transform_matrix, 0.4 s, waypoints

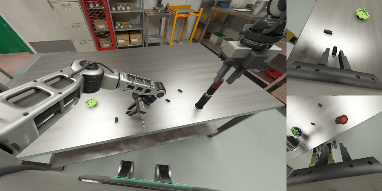R 405 -260 270, 0 0 -100, 0 -100 0, 34. L 391 105 22, -19 68 -71, 96 27 0, 30. Base. Head 5 50. Camera 117 7 497, 64 6 -77, 9 -100 0
right matrix: 1.000 -0.001 0.000 0.405 -0.001 -1.000 -0.002 -0.260 0.000 0.002 -1.000 0.270; gripper: 0.034
left matrix: -0.190 0.963 -0.190 0.391 0.681 0.269 0.682 0.105 0.708 0.000 -0.707 0.022; gripper: 0.030
base: 0.000 0.000 0.000
head: 0.088 0.874

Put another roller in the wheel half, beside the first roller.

right matrix: 1.000 0.000 0.000 0.405 0.000 -1.000 -0.001 -0.259 0.000 0.001 -1.000 0.269
left matrix: -0.249 0.936 -0.250 0.389 0.662 0.352 0.662 0.110 0.707 0.000 -0.707 0.083
